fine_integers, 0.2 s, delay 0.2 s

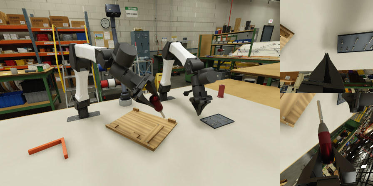R 496 -9 966, 51 62 -60, -18 76 63, 35. L 445 275 822, 39 -7 -92, 33 94 7, 1. Camera 891 -222 1161, -88 34 -33, 38 93 -5
49649,-920,96590,198,23942,9320,3490,44471,27531,82237,4771,26928,8,144

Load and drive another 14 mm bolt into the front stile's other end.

45830,4403,97959,-954,24011,9819,2490,40698,19792,83398,6620,23505,-1062,0
